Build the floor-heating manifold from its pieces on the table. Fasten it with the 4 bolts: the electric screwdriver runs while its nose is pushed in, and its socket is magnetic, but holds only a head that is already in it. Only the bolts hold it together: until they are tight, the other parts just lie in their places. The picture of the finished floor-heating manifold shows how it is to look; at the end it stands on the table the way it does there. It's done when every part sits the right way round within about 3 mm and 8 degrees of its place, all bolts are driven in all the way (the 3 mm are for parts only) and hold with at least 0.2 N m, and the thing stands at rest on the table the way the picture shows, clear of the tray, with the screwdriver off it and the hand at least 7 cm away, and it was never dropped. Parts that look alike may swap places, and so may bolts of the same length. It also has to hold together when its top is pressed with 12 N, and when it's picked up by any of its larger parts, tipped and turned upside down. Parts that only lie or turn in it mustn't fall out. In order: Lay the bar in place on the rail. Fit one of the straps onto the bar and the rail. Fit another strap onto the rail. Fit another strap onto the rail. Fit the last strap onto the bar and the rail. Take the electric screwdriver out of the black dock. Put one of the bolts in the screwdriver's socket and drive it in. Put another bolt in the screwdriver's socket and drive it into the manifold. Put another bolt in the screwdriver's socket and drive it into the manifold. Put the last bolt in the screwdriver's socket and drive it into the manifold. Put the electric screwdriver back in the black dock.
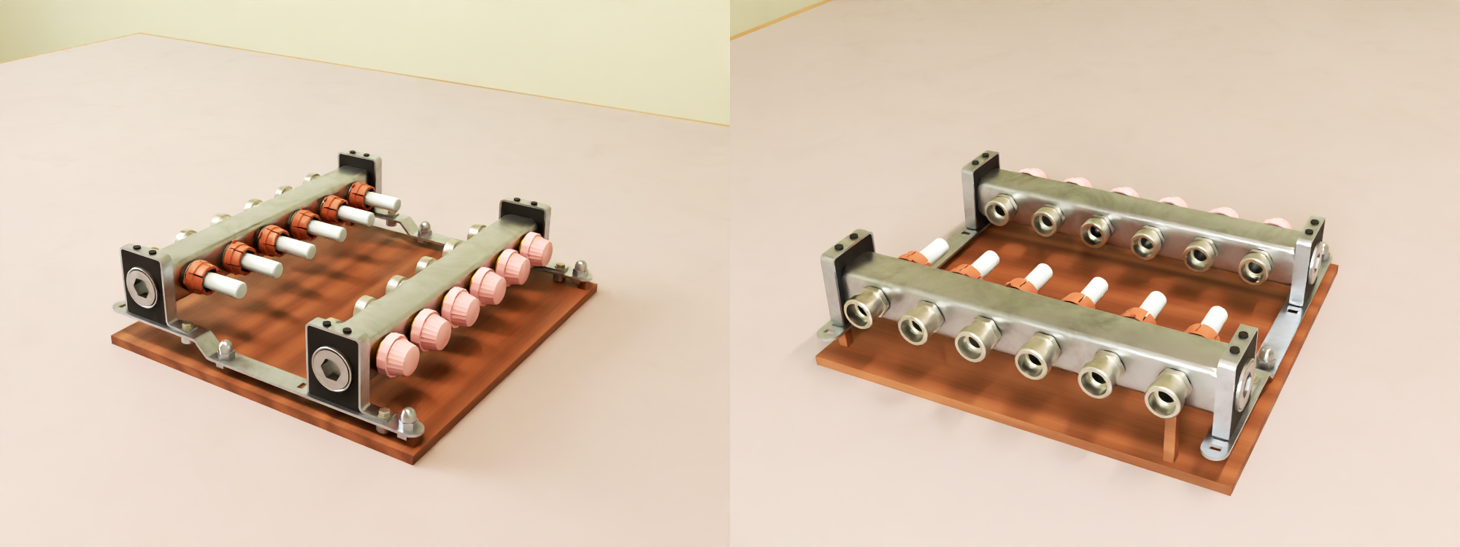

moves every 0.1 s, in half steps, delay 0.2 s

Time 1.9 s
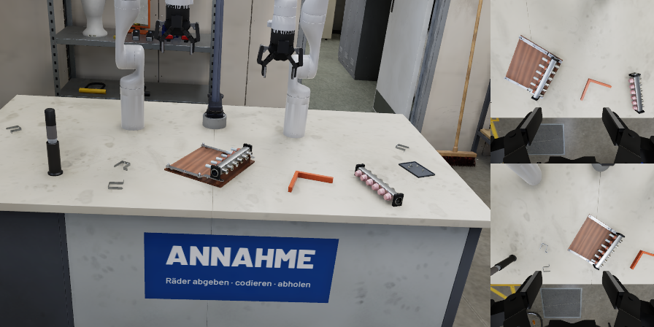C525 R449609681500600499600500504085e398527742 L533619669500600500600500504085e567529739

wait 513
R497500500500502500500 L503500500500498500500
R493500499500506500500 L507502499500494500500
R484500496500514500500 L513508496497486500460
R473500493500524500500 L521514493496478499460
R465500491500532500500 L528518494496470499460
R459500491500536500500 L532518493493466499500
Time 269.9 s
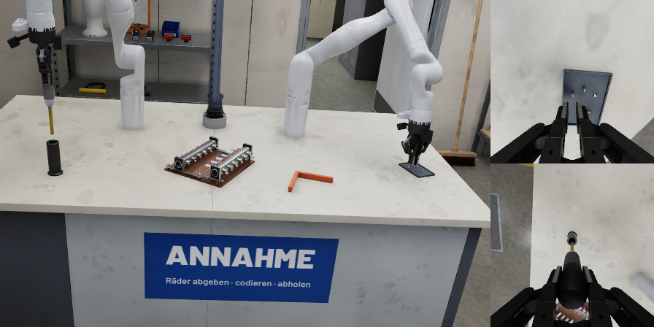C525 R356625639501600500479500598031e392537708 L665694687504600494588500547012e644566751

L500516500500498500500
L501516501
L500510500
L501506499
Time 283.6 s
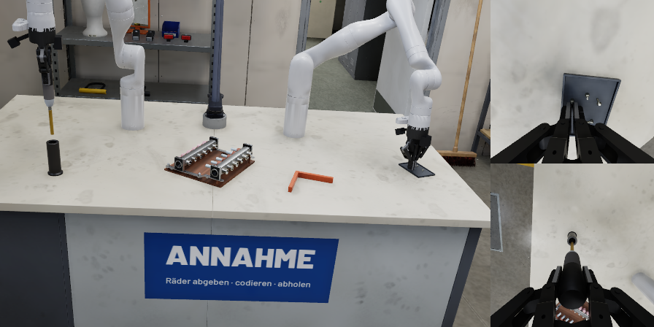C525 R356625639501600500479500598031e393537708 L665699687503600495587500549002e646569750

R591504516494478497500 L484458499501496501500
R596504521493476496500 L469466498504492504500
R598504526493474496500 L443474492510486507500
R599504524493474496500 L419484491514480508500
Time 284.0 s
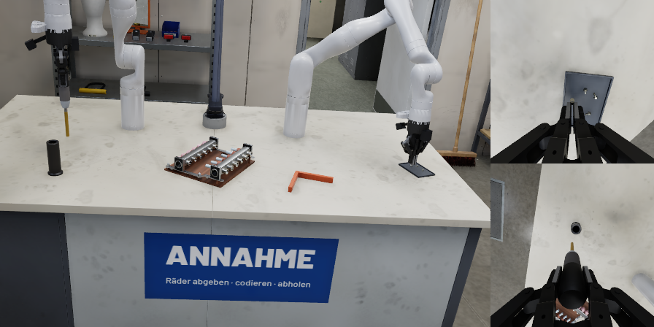C525 R370626641502600497467503594031e396533716 L664693688503600495587500550002e643565752

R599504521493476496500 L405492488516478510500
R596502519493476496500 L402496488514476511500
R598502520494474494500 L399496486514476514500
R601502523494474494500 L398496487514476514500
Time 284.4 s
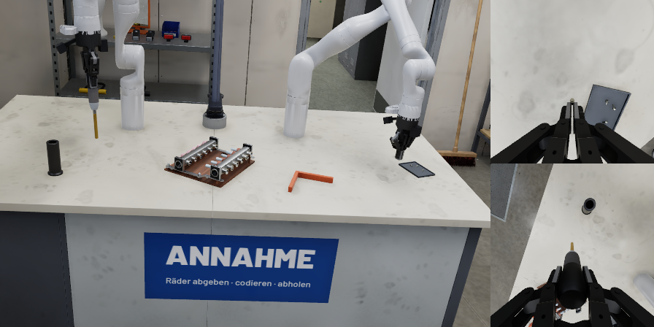C525 R393627646506599491449510585031e400529730 L646689686496600505578500562002e637560741

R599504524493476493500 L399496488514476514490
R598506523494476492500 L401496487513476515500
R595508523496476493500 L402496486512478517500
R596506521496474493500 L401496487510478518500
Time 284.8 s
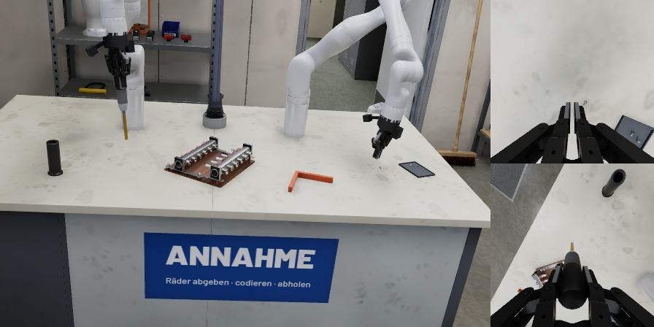C525 R412628650511599489436516575031e400528735 L627688684487598512567500574004e633559734

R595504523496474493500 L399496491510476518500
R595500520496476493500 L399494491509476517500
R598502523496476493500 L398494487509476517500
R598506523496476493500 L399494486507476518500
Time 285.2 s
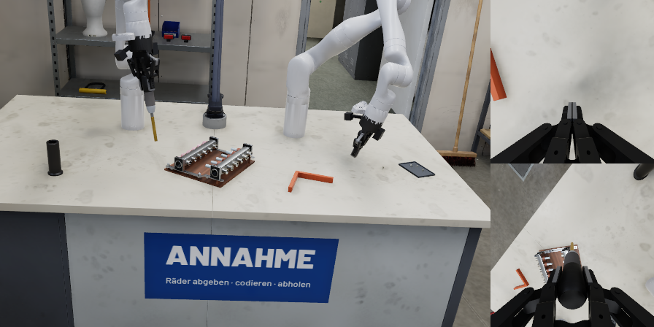C525 R432630654518598488424521562031e401528738 L607687681474595517554500584000e631559727

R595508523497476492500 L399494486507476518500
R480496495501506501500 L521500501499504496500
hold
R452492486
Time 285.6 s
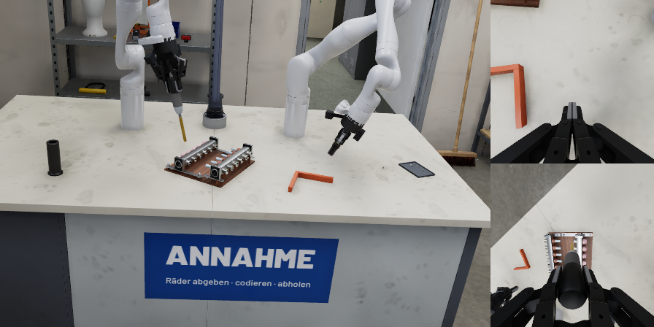C525 R452631659524596489416526547031e403528736 L585686679460590517538500592000e630560722

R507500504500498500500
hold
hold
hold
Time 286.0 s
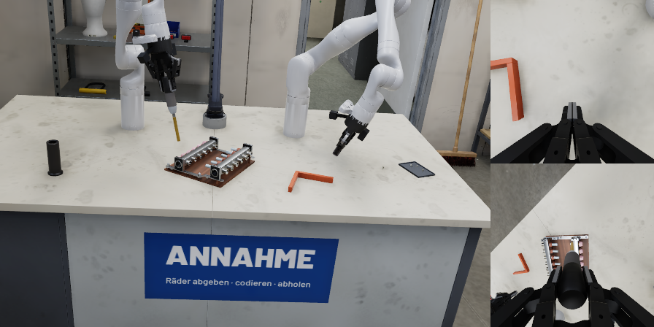C525 R445631657521597489419524553031e402528737 L593686680465592517544500590000e630560724

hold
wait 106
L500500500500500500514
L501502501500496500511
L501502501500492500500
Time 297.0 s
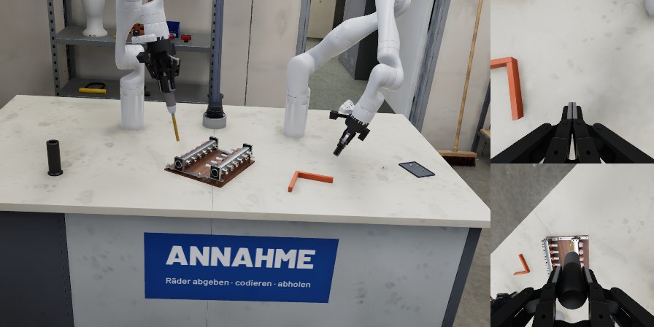C525 R445631657522597489419524553031e402528737 L593686680465592517544500590000e630560724

L507500501499482499500
L510498498499472496500
L513500501499466496500
L511500500499466496500
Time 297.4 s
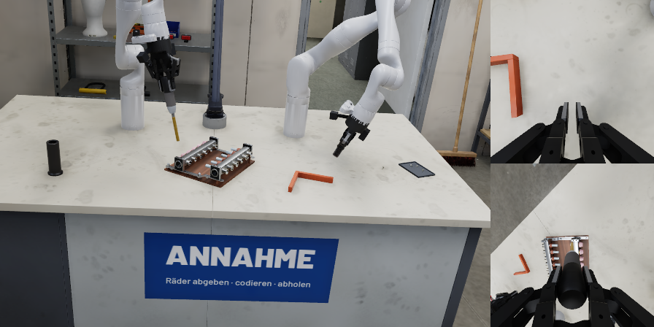C525 R445631657522597489419524553031e402528737 L594686680464592515538500593011e630559725

L513500501499464496500
L511500500499464496500
L511500503500464497500
L513500501500464497500
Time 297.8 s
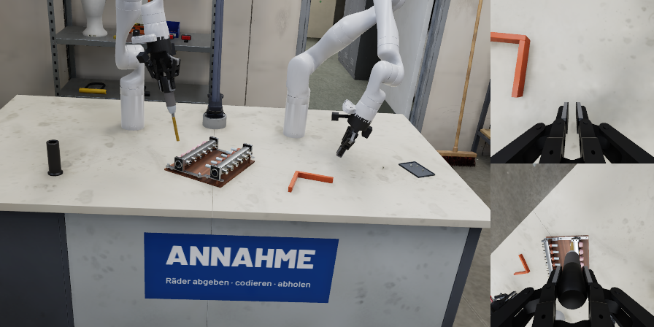C525 R445631657522597489419524553031e402528737 L596686680465594505514500599011e628555730

L513500501500464497500
L514500500499464496500
L511500500500466494500
L513500501501466496500
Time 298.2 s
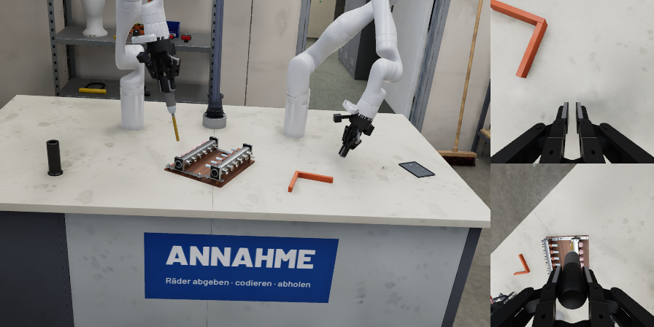C525 R445631657522597489419524553031e402528737 L599686680467594496487499599011e625551734

L511500500501466496500
L513500501501464496500
L513500501501464496500
L514500503501464496500
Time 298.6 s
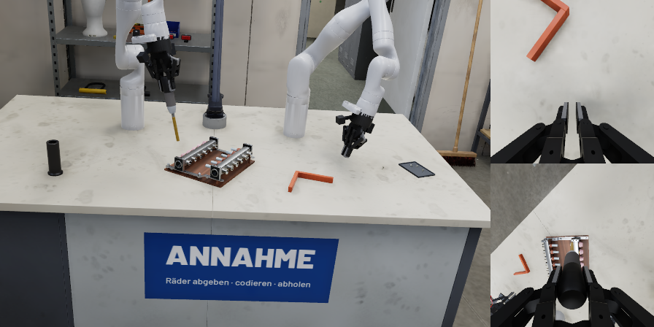C525 R445631657522597489419524553031e402528737 L601687680472595489462499593011e620548736

L513500501501464496500
L513500501503464497500
L513500501503466497500
L513500501503466497500
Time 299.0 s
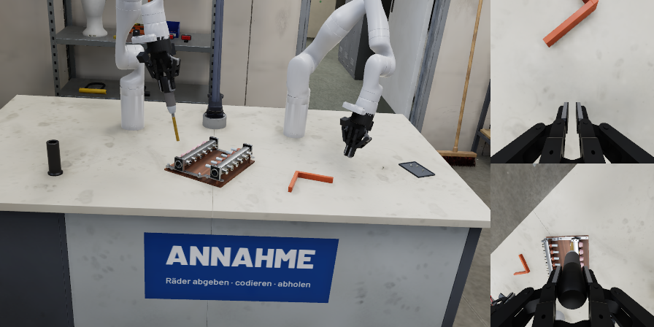C525 R445631657522597489419524553031e402528737 L604687680478596484439500579011e615544736

L511500503503464497500
L513500498503464497500
L511500500503466497500
L513498501504466496500
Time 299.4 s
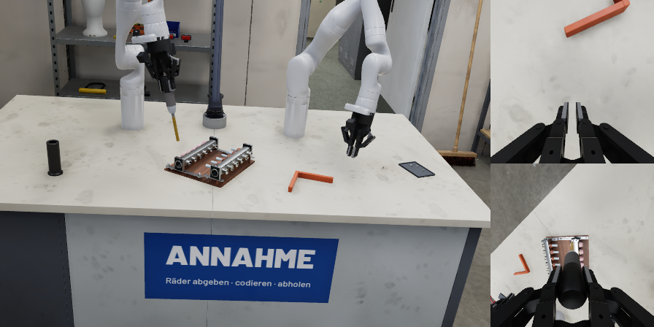C525 R445631657522597488419524553031e402528737 L607687681485597481421499561011e610542735

L511500503504464496500
L511500503504464499500
L513500504504464499500
L514498503504464499500
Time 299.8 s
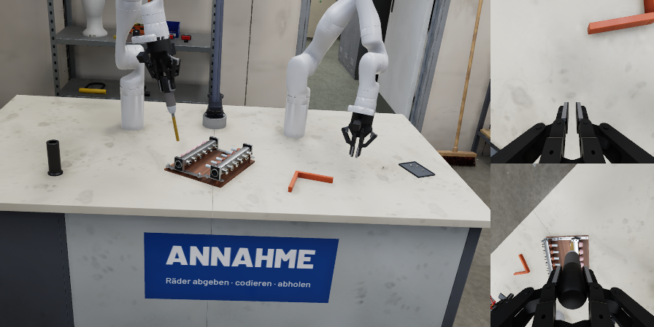C525 R445631657522597488419524553031e402528737 L609687681492598481408500539011e604540731

L511500503504466499500
L513500501504466499500
L511500503504464499500
L513500501504464499500
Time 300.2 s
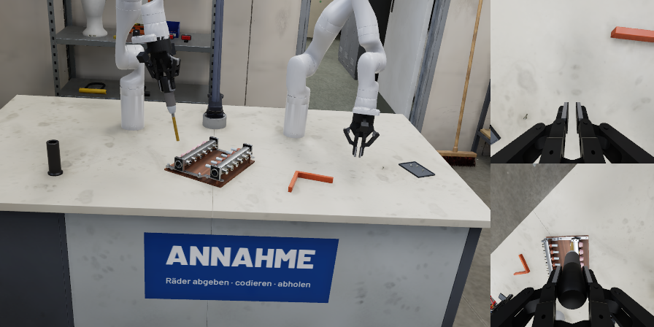C525 R445631657522597488419524553031e402528737 L612687681497598482401499513011e599539728

L511500503506464500500
L513502501506466500500
L511502503504466501500
L513500501503464500500
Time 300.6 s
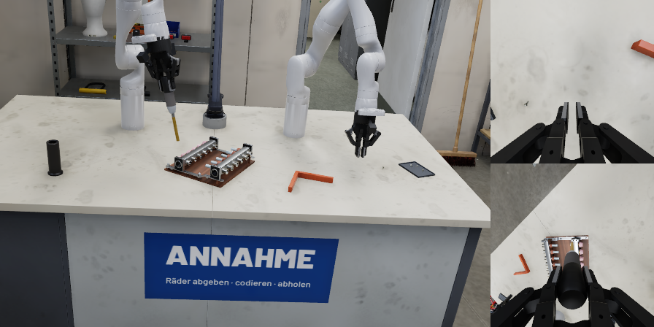C525 R445631657522597488419524553031e402528737 L614687682501599485401499487011e594538724

L513500501503464500500
L513502501504466501500
L511502503506464503500
L511502503504464501500
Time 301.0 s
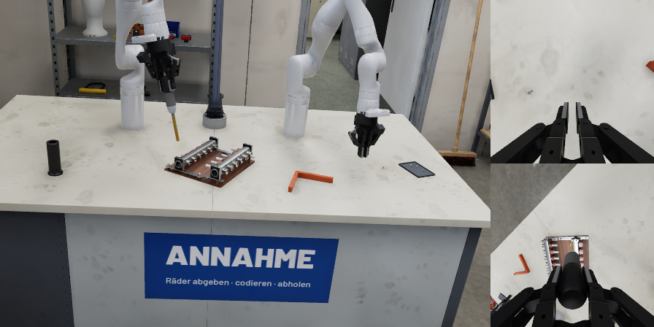C525 R445631657522597488419524553031e402528737 L617687682504599488408499462011e590539720

L513502501504466501500
L511502503504466501500
L510500501504464501500
L510500501503464503500
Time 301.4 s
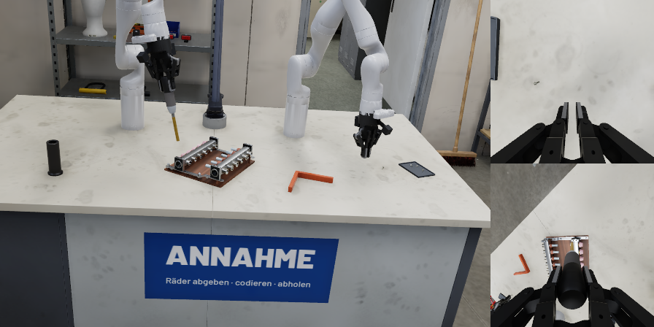C525 R445631657522597488419524553031e402528737 L619687683505600492420499439011e588540715

L513500501503464503500
L513500504503466503500
L511500500503466503500
L513502501501464504500
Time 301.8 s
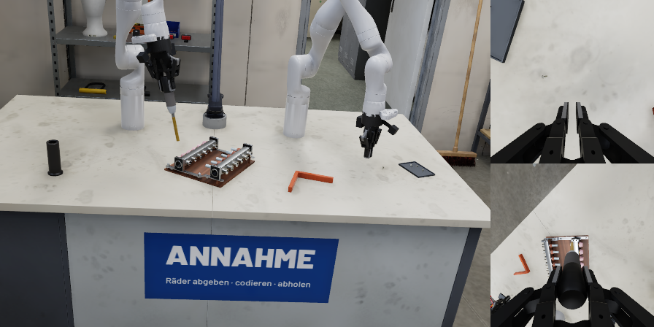C525 R445631657522597488419524553031e402528737 L622687683505600496439500421011e586541712

L511502503501464504500
L514500503501464504500
L510500501501466504500
L513500501501466504500
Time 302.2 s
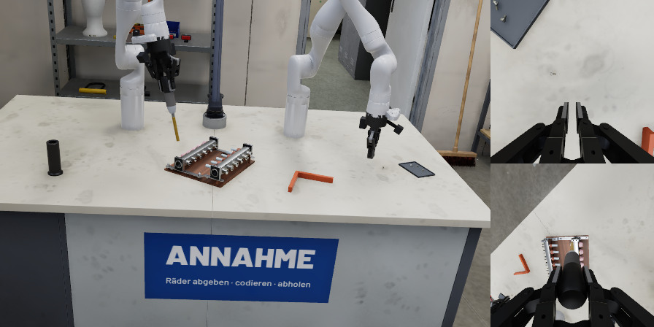C525 R445631657522597488419524553031e402528737 L625687683503600498462499408011e586543709

L510500501501466504500
L510500501501464504500
L510502501501464504500
L511502500500464503500
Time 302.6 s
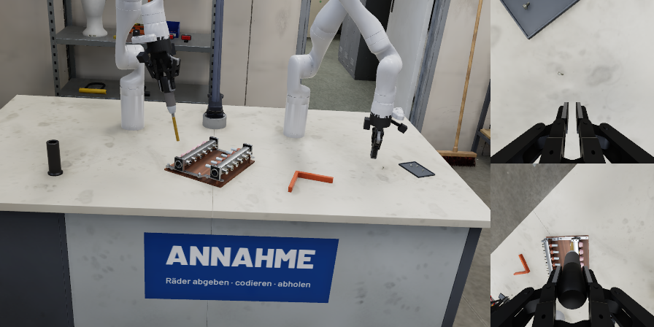C525 R445631657522597488419524553031e402528737 L627687684500600500486500401011e586545706

L511502503499464504500
L511498503499466504500
L513500504499466504500
L511500500499464504500
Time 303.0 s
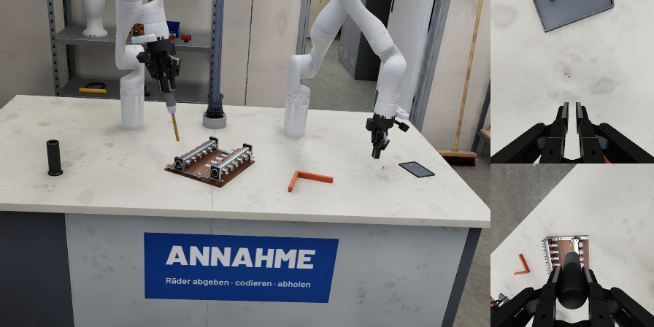C525 R445631657522597488419524553031e402528737 L629688684497600499513500401011e587546704

L511502503499464504500e504510487
L513500501499464504500
L511502503499464504500
L513502501497464503500
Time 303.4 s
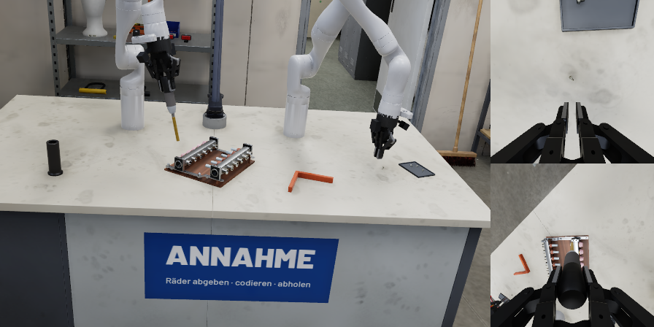C525 R445631657522597488419524553031e402528737 L632688684494600497541499409011e589548701

L511502503497466503500
L511500503497466503500
L511500503497464503500
L511500503497464503500
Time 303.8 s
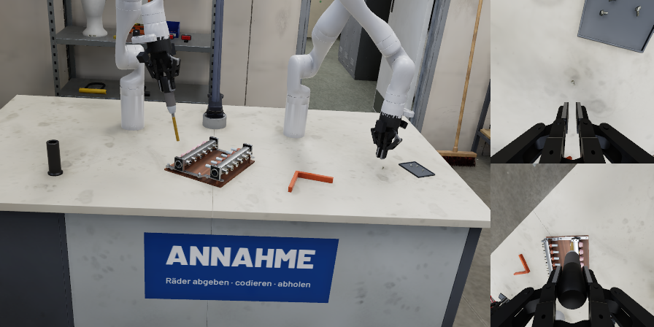C525 R445631657522597488419524553031e402528737 L634688684493600494561499421011e590549701

L510504501497468503500
L508510500497472503500
L506518500499480501500
L504524501499488501500
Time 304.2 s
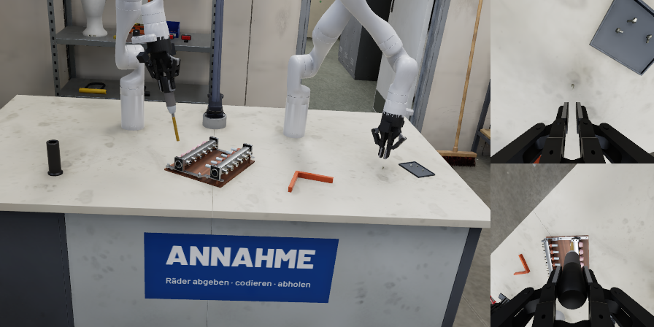C525 R445631657522597489419524553031e402528737 L637688685493599490579499439011e591550700

L500524500
L501518499
hold
hold
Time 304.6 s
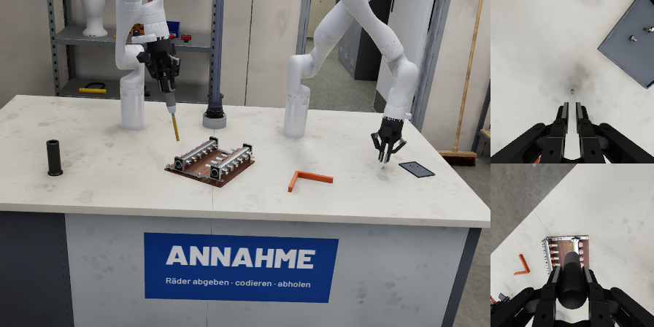C525 R445631657522597488419524553031e402528737 L637693685493599489585500447011e594553698

L500500500
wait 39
L500502500
L500504500
L500510500500498500500
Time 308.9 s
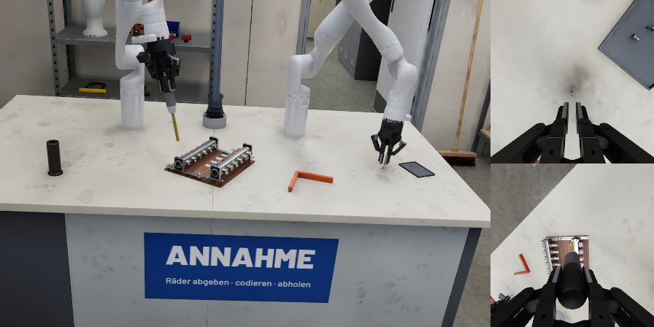C525 R445631657522597489419524553031e402528737 L637694685493599489585500447011e595553698

L500516500
L500518503
L501518501
L501516501
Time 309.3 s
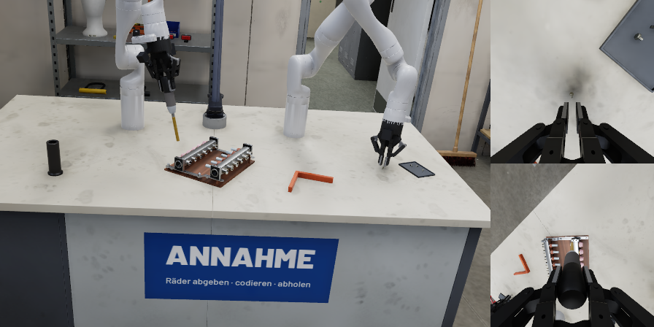C525 R445631657522597489419524553031e402528737 L637696685493599489585500447011e596554697

L499514501
L500508500
L500504500
L500504500
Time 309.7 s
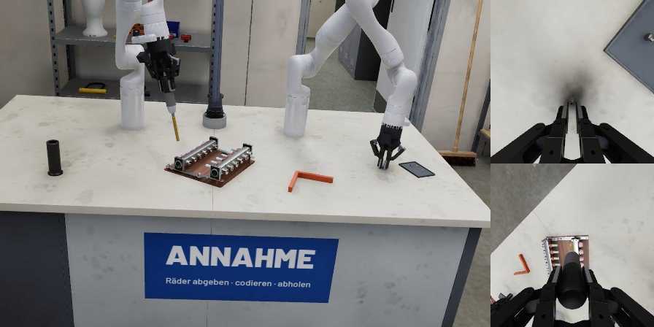C525 R445631657522597488419524553031e402528737 L638699685493599489585500447011e598556696

hold
hold
hold
hold
hold
hold
hold
hold
L499502499
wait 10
L497500497
hold
hold
L499502499
hold
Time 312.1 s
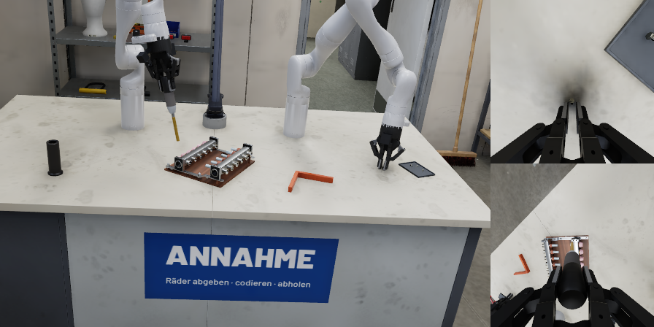C525 R445631657522597489419524553031e402528737 L637699685493599489585500447011e598556696

hold
hold
hold
hold
hold
L499502499500500500489
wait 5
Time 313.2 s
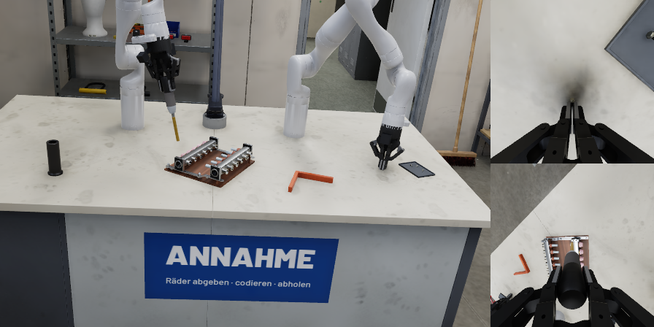C525 R445631657522597489419524553031e402528737 L637699685493599489585500447002e598556696

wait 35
R504498501500498500500 L500500500
R513498504499496499500 L500494500
R528500508499492499500 L500482500
R550500512499488496500 L503466500
R571500516497482494500 L500462494500504500500
R582500519497478494500 L494466477501512499500
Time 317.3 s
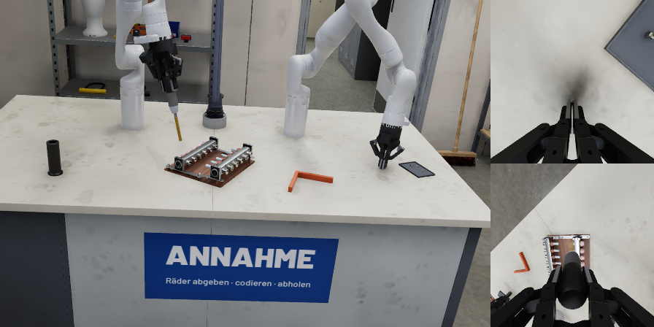C525 R447631658522597489417525551031e402528737 L637698685493599489585500447002e597555697

R587502520499478493500 L487476459506520497500
R589504520498478490500 L482486444507528496500
R591504522498476490500 L481496439507534496500
R589504520497476492500 L475500439506538494500
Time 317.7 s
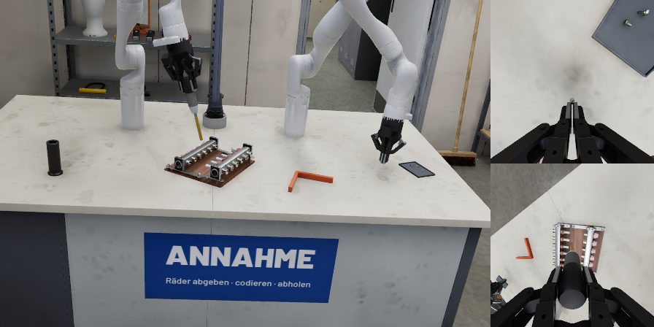C525 R464631661528596491412529538031e405529734 L636691680494599490581499441002e591552697

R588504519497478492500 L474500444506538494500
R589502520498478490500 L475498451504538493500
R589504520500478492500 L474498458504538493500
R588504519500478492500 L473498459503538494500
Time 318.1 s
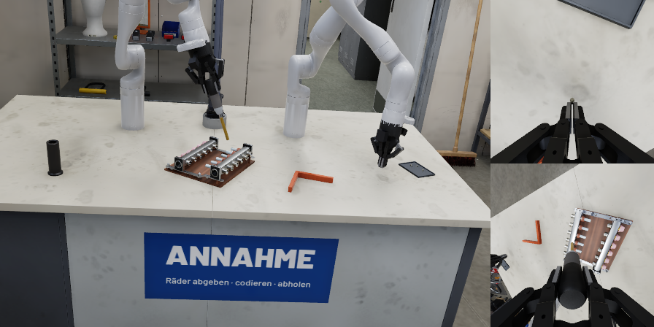C525 R483632665534594495409535522031e410530729 L631690668496600496563500422002e584554692

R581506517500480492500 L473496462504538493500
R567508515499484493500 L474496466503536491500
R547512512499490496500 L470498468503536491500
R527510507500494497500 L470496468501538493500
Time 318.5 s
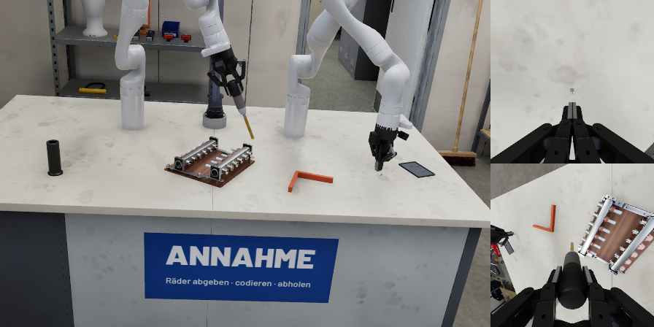C525 R501634669540592501409540508031e416533722 L625689659500600500538500408000e577555689

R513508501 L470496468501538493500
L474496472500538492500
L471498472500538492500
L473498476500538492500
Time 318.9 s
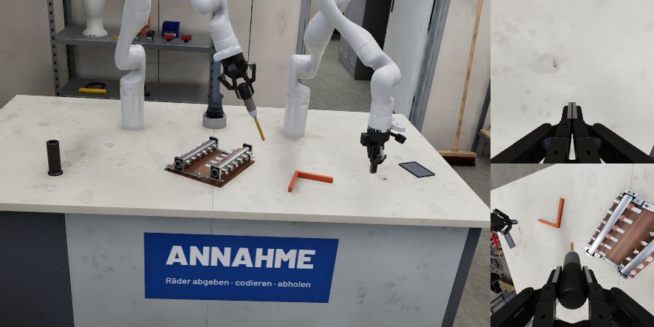C525 R508636671541591503409541503031e420535718 L618689652506600500509499400000e570555689

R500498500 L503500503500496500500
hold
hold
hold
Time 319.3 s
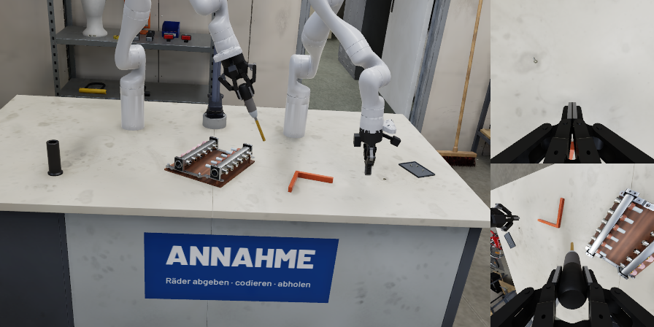C525 R508636671541591503409541503031e420535718 L615688649509600499494499400000e567554689

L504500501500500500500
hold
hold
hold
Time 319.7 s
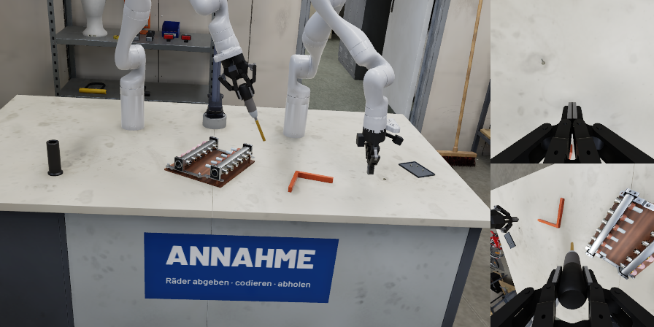C525 R508636671541591503409541503031e420535718 L617689650508600499499499400000e569554689

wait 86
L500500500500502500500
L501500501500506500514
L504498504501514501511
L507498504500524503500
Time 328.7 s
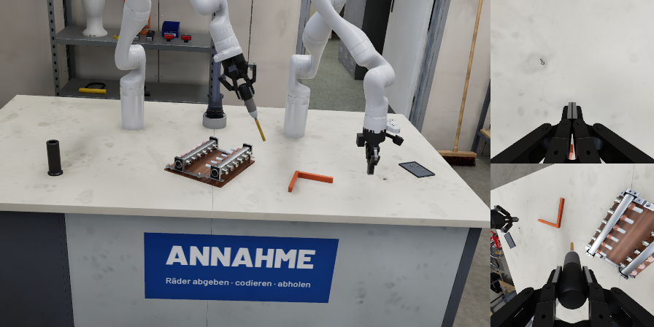C525 R508636671541591503409541503031e420535718 L617689650508600499498499400000e569554689

L507498504500532503500
L509498506500534503500
L509498506500536503500
L510498507500536503500
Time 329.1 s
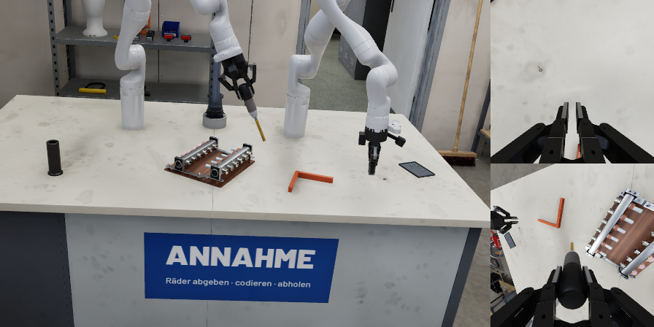C525 R508636671541591503409541503031e420535718 L618688651507600498479500402011e573553690

L509500506500536503500
L510500507501536504500
L510500507501536504500
L510500507501536501500
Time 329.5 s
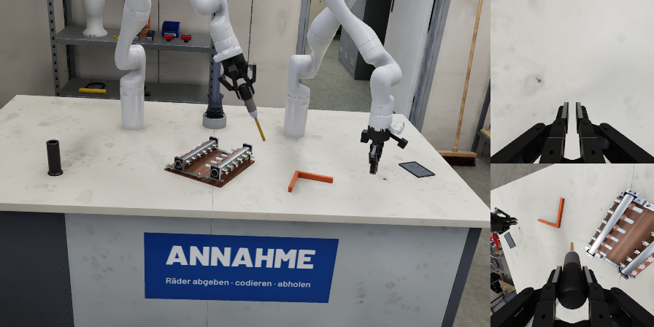C525 R508636671541591502409541503031e420535718 L620688653504600497455499411011e579552693

L510500507501534501500
L509500508503536503500
L511500508503536503500
L509500506501536501500
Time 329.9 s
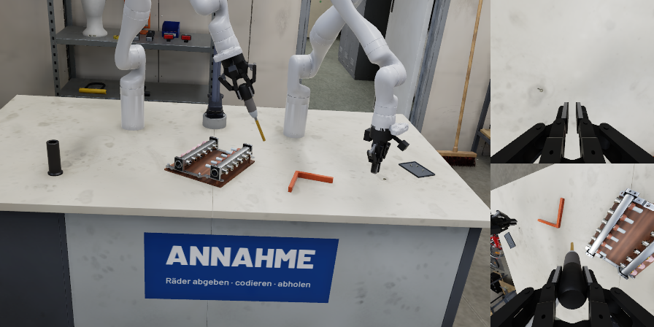C525 R508636671541591502409541503031e420535718 L622688654502600498433500426011e584552695

L509500506501534501500
L509500508503536503500
L509500508503536503500
L509500508501536501500
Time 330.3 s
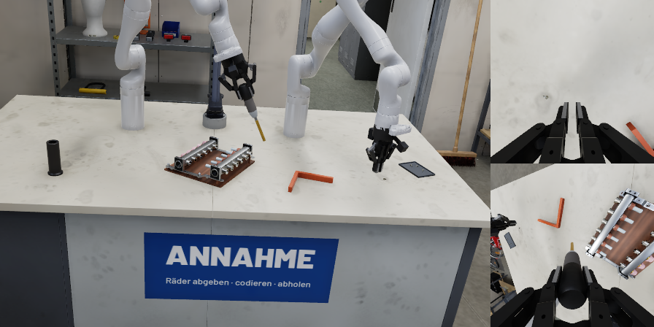C525 R508636671541591503409541503031e420535718 L624688655500600499416500446011e589552697

L509498506501536501500
L509498506503536500500
L510500507504534501500
L509502508504534501500
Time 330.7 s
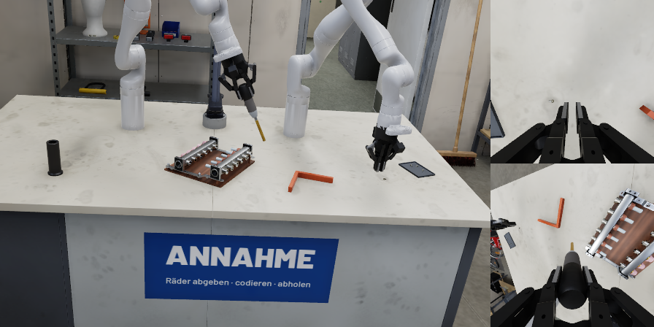C525 R508636671541591503409541503031e420535718 L626688657499600501404500470011e593552699

L511500508503536500500
L510500507503536500500
L510500507503536500500
L510502507503536500500
